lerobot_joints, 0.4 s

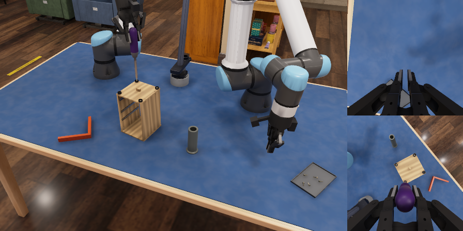R joints 29 -15 103 107 82 -21, 374 -53 395, 21 28 -94, 78 -62 -1, 31. L joints -34 -1 126 125 86 75, 484 527 119, 3 -6 -100, -95 -33 0, 10. Camera 1363 506 845, -75 -30 -59, -37 93 0
{"right_j1.pos": 29.2, "right_j2.pos": -15.2, "right_j3.pos": 103.2, "right_j4.pos": 106.7, "right_j5.pos": 81.9, "right_j6.pos": -21.0, "right_grip.pos": 37, "left_j1.pos": -34.2, "left_j2.pos": -0.8, "left_j3.pos": 126.3, "left_j4.pos": 124.7, "left_j5.pos": 86.4, "left_j6.pos": 74.8, "left_grip.pos": 12}

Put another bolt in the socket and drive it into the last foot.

{"right_j1.pos": 29.2, "right_j2.pos": -15.2, "right_j3.pos": 103.0, "right_j4.pos": 106.6, "right_j5.pos": 81.9, "right_j6.pos": -21.0, "right_grip.pos": 25, "left_j1.pos": -38.8, "left_j2.pos": 5.1, "left_j3.pos": 126.5, "left_j4.pos": 134.9, "left_j5.pos": 98.1, "left_j6.pos": 70.1, "left_grip.pos": 12}
